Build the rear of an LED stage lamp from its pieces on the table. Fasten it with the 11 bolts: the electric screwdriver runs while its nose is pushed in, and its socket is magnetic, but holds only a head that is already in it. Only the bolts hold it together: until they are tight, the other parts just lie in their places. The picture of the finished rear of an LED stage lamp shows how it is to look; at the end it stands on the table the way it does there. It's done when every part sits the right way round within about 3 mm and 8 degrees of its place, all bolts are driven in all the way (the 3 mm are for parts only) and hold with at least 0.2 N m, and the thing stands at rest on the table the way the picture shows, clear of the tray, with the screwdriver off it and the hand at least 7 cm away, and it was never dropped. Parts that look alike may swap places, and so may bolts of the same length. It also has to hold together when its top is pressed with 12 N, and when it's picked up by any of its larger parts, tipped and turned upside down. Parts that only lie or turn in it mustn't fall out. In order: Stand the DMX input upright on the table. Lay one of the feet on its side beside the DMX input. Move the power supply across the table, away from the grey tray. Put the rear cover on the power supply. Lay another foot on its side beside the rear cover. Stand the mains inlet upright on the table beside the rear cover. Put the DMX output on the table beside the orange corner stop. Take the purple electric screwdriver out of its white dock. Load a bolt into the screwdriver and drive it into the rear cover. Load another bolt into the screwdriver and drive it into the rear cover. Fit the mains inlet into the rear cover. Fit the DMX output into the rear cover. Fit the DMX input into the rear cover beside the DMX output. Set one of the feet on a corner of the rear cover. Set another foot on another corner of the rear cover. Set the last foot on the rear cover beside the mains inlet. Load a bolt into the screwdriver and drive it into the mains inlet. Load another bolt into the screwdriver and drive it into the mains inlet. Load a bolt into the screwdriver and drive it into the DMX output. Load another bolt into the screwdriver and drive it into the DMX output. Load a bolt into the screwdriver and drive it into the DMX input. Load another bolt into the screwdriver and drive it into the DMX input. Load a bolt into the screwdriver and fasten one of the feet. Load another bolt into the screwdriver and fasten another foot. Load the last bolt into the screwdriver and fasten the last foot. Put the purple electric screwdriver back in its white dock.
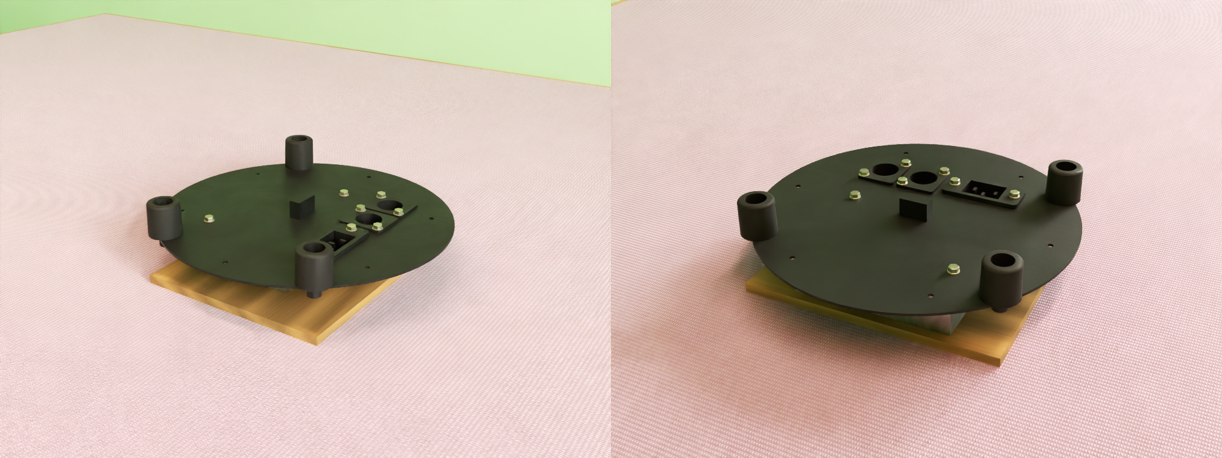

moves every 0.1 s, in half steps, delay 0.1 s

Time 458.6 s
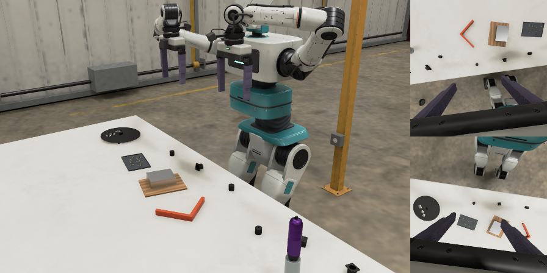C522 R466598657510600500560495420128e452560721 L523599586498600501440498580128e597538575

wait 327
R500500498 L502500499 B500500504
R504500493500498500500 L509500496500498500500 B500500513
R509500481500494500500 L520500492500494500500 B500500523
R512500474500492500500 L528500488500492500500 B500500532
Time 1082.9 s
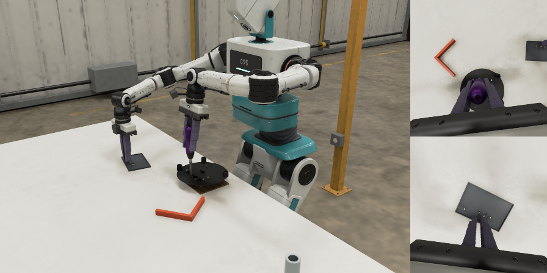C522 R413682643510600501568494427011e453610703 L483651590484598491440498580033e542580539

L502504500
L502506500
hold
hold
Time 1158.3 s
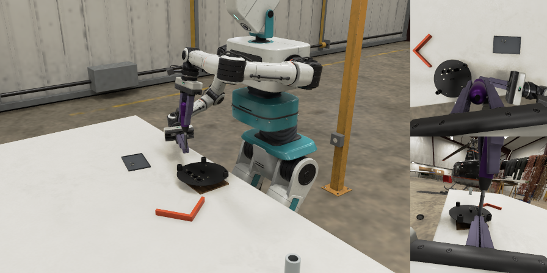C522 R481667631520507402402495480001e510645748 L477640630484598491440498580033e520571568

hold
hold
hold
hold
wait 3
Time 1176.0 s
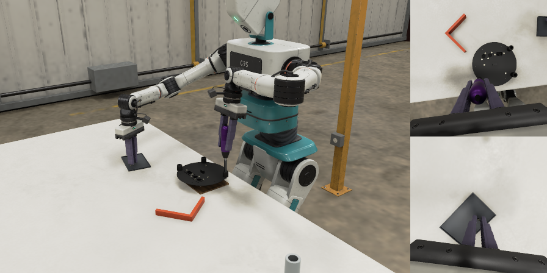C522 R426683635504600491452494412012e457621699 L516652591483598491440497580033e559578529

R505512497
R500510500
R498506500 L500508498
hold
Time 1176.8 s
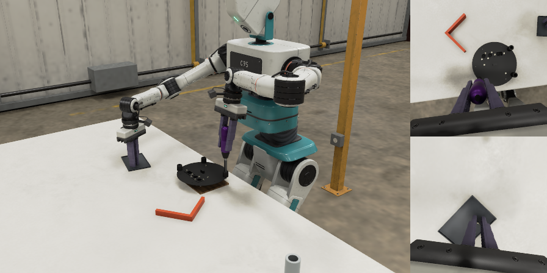C522 R426684635504600492452495412004e458622699 L516652591483598491440497580033e559579529

hold
R500506500500500498500
R504506499
R511506496
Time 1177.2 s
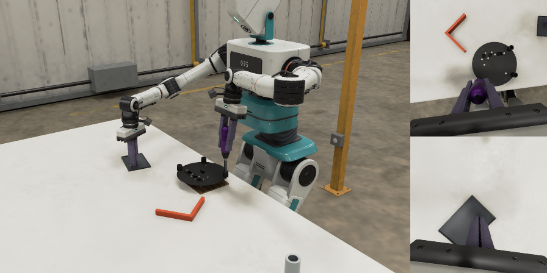C522 R426684635504600492452495412003e458622698 L516652591483598491440497580033e559579529

R516506493
R518506492 L500508500
R514506491
L500508498
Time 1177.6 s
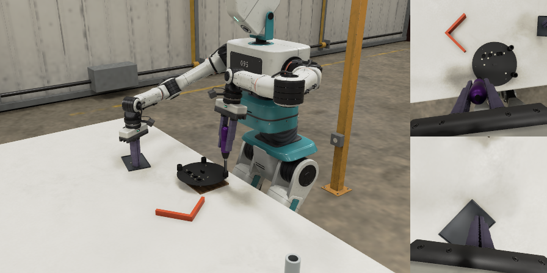C522 R429684633503600492452495412003e458622698 L516652591483598491440497580033e559579529

R502506499500500498514
R502506500500500498511 L500510500
hold
hold
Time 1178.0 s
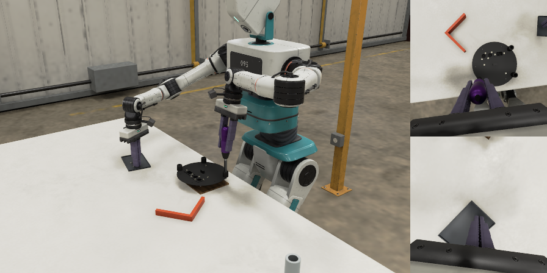C522 R429684633504600492452495412014e458622698 L516652591483598491440497580033e559579529

hold
hold
R500500500
R500494500
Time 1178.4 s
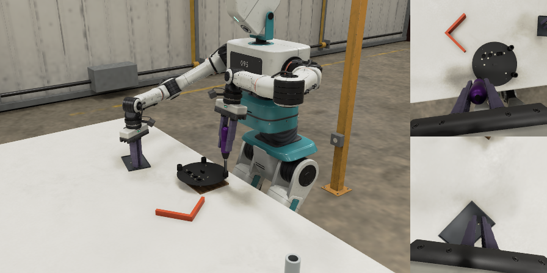C522 R429684633504600492452495412014e458622698 L516652591483598491440497580033e559579529

R498488500498494500495
R494486499498478500500 L500510498
R490488500500460500500
R485496501502442500504
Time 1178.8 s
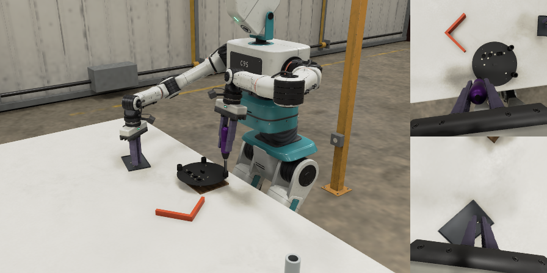C522 R427681634506600493473495404007e457620698 L516653591483598491440497580033e559579529

R484500500500430500500
R484500498500426500500
R485500501500432500500 L500510498
R488500499500446500500 L500512498
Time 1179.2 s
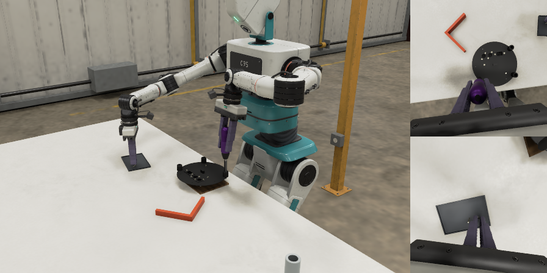C522 R423681635509600496521494402008e455617698 L516653591483598491440497580033e559579529

R490502500500464500500e501500496
hold
hold
R500500500
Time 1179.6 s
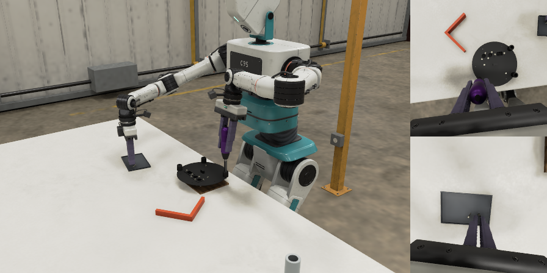C522 R421682635509600497536494407008e455617697 L516653591483598491440497580033e559579529

hold
hold
hold
hold
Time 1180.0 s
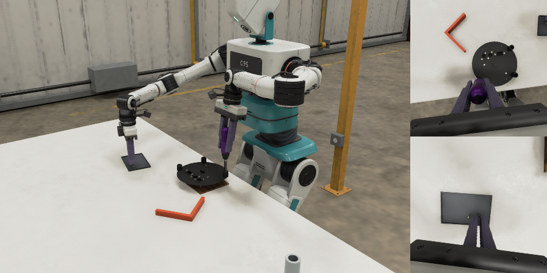C522 R421682635509600498536494407008e455617697 L516653591483598491440497580033e559579529

hold
hold
hold
hold
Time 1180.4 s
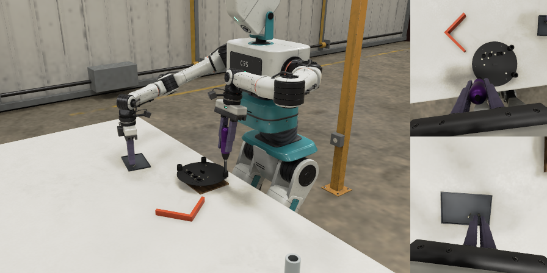C522 R421682635509600498536494407008e455617697 L516653591483598491439497579033e559579529

hold
L500508500500502500500
hold
hold
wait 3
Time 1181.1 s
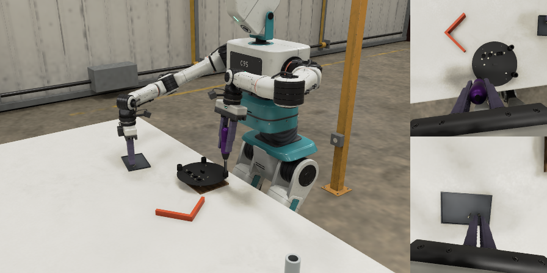C522 R421682635509600498536494407008e455617697 L516653591483598491441497580033e559579529

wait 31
L500496498
L500476498
R500502500500490500500 L500458498
R502502499500474500500 L500446500
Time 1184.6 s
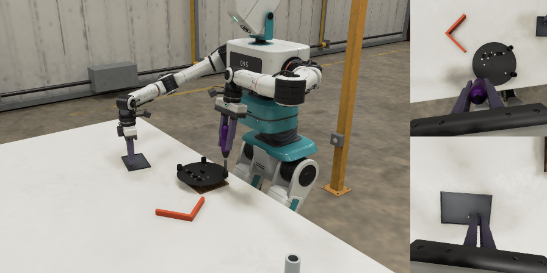C522 R421682635509600498541494409008e455617697 L516646591483598492440497580033e560577529

R503502495500458500500 L500458500
R502504492500442500500 L500480500
R502508492500438500500
R502508492500446500500
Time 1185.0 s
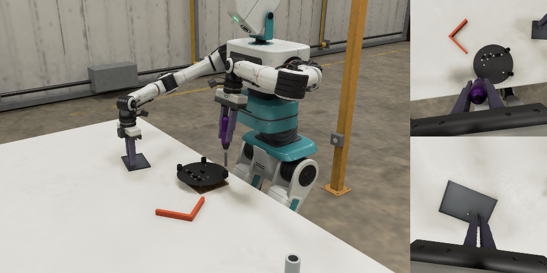C522 R419683634510600502571494430008e455615696 L516643591483598491441497580033e560574529

R501508494500462500500
R501510496500482500500
R500510498
R500508500
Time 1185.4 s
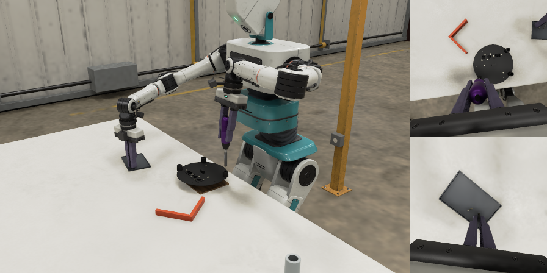C522 R419685632509600503583494444008e455615695 L516643591483598491441497580033e560574529

R500506500
hold
R500502500500500500493
hold
hold
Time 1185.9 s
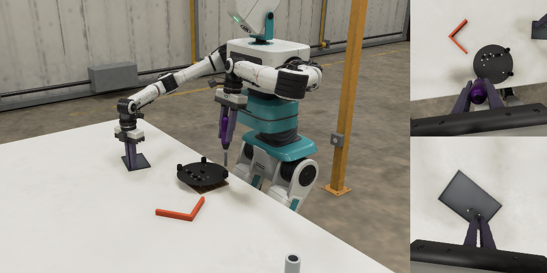C522 R419685632509600503583494444008e455615695 L516643591483598491441497580033e560574529

hold
hold
hold
hold
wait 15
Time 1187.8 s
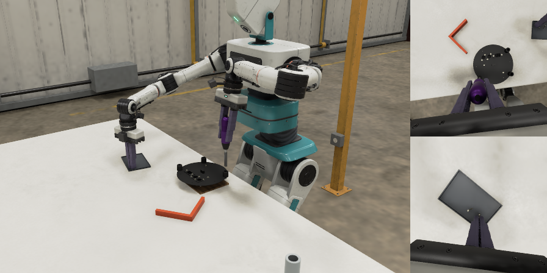C522 R419685632509600503583494444002e455615695 L516643591483598491441497580033e560574529

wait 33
R500498500
R502484500
R508470500496508499500
R523470499483528494500
R539480499472546489500
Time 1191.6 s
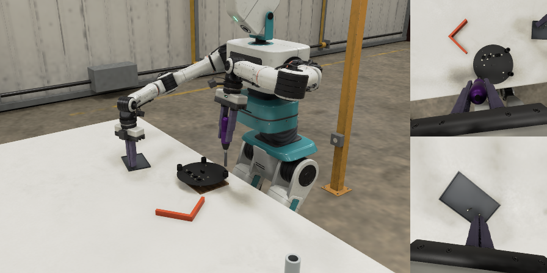C522 R421681632510600500579492440002e455615700 L516643591483598492441497580033e561574529

R550490497467554484500e518534582
R557492495464558477500
R557492495466560471500
R556492497467558467500
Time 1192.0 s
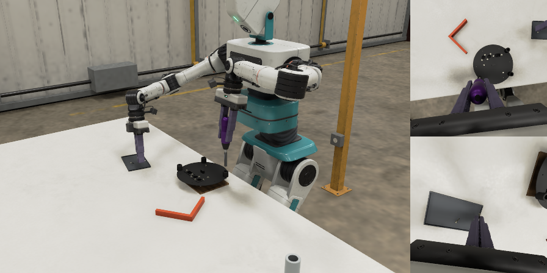C522 R435680632517592466539461416002e460622719 L516643591483598492441497580033e561574529

R556490499468554464500
R556488499468552460500
R556488499471552456500
R556488499472548452500 L497496505
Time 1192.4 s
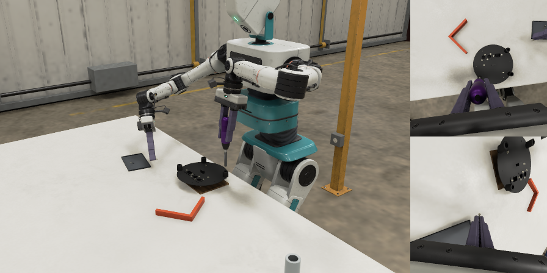C522 R448678632522577440495440420002e469626735 L516643591483598492441497580033e561574529

R554488496471544448500 L481494520
R554488496472542446500 L461490536
R553486500474538445500 L443486550e428482543
R553486502475534441500 L434482560
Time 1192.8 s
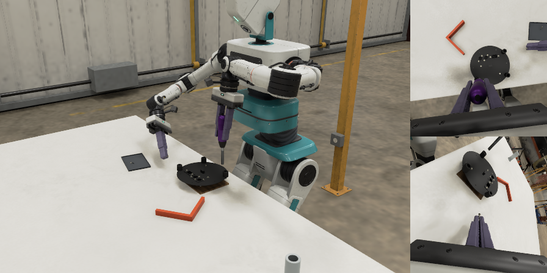C522 R463675630523550416440439447002e479628747 L508641598484598491440497580033e549572535

R553486502475530439500 L431484566
R555486503476526437500 L431484568
R557484503474522434500 L431480566
R552484504476518437500 L431480564
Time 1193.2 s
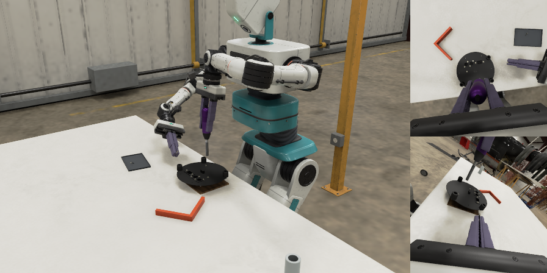C522 R475670631522521405409470473002e491633753 L493637613484598491440498580033e533569550

R540486503481512448500 L431482564
R529490501488506464500 L436486561
R515496499494502482500 L445492551
L459500535
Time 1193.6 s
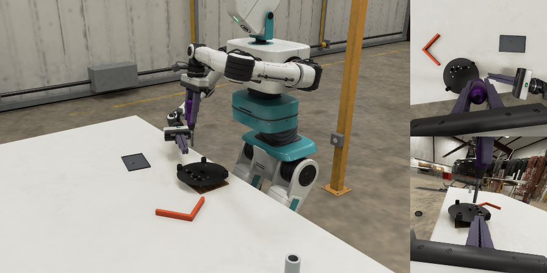C522 R481667631519506402402495481002e500638754 L479635626484598491440498580033e523568565

L477510517
L493514504
hold
L500500498
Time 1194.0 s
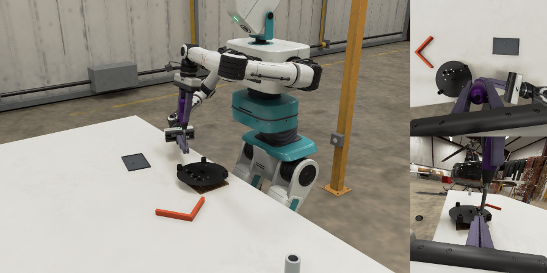C522 R481667631519506402402495480002e500638754 L476637629483598491441497580033e521570567

hold
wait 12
L502498500
L503502503
L507506504
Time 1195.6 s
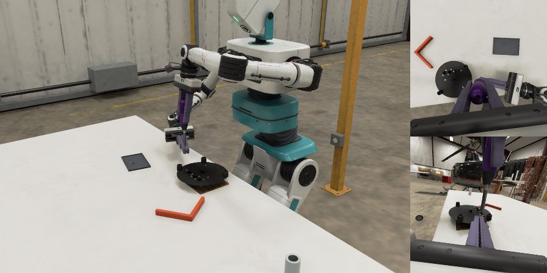C522 R481667631519506402402495480002e500638754 L476637629483598491441497580033e521570567

L507506504
L504504501
L502504500
L500504500
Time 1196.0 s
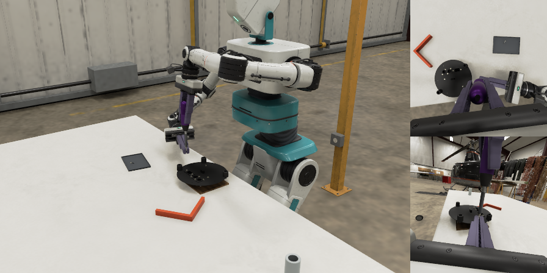C522 R481667631519506402402495480002e500638754 L477639629483598491440497580033e521570567

hold
L500500500
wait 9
L500504500
L500508500
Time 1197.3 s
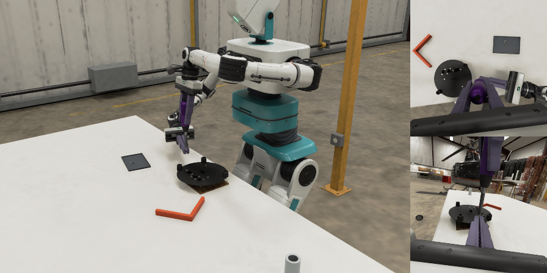C522 R481668631519506402402495480002e499638754 L477640629483598492441497580033e521571567

L500512500
L500514500
L500514500
L500514502
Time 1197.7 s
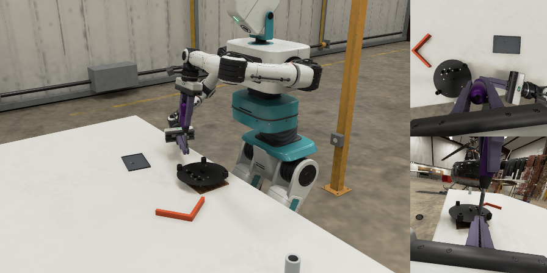C522 R481668631519507402402495480002e499638754 L477641629483598492441497580033e521572567

hold
L501506502
hold
R502494500496498499500
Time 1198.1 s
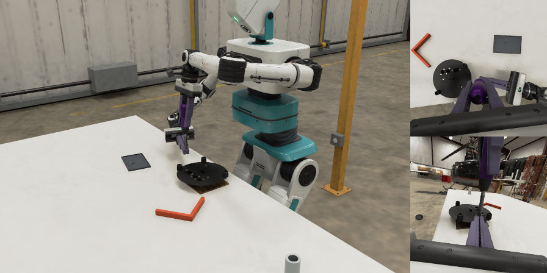C522 R481668631519507402402495480002e499638754 L477642629483598491440497580033e520572568

hold
hold
L500504500
L500500500
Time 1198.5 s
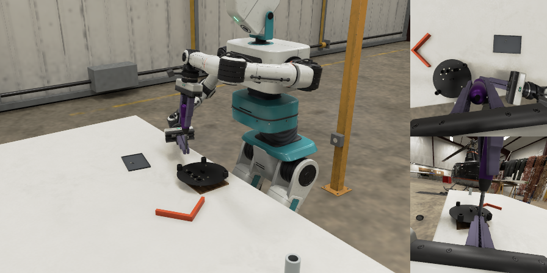C522 R481668631520506402402495480003e500638754 L477642629484598491440497580033e520572568

L500498500
R500496498 L500496500
hold
hold
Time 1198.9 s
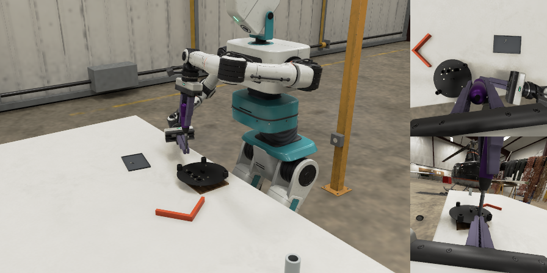C522 R481667631520505402402495480002e500638753 L477641629484598491440497580033e521571567

L500502502
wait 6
R500498500500500500515
R500498500500500500510
hold
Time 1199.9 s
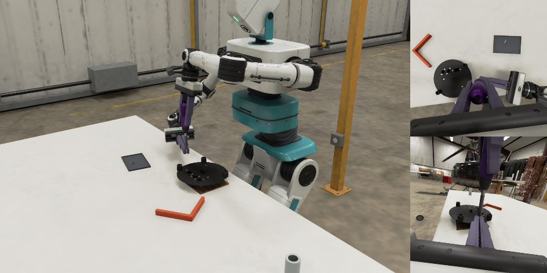C522 R481668631520506402402495480002e499638754 L477641629484598491441497580033e521571568

R500498500
hold
hold
hold
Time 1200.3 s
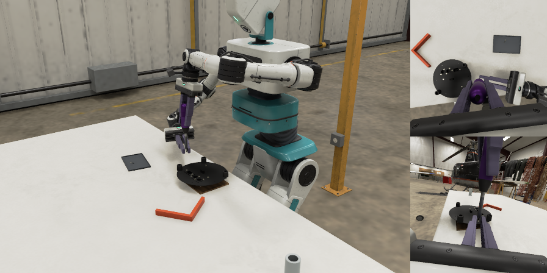C522 R481667631520505402402495480012e499638754 L477641630483598491441497580033e521571567

R499504504
R498504510
R497506514
R495506519
